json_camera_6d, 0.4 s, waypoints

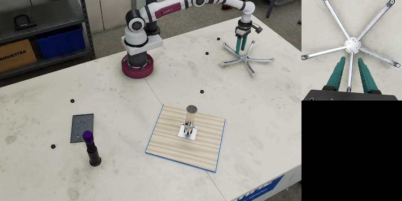R 492 -277 1529, 7 71 70, -75 50 -44, 36. Camera 1014, 0 -66 -75
{"arm": {"position": [0.492, -0.277, 1.529], "rotation": [0.658, 0.492, -0.570, -0.750, 0.498, -0.435], "gripper": 0.036}}

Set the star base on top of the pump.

{"arm": {"position": [0.492, -0.269, 1.536], "rotation": [0.658, 0.492, -0.570, -0.750, 0.499, -0.435], "gripper": 0.036}}
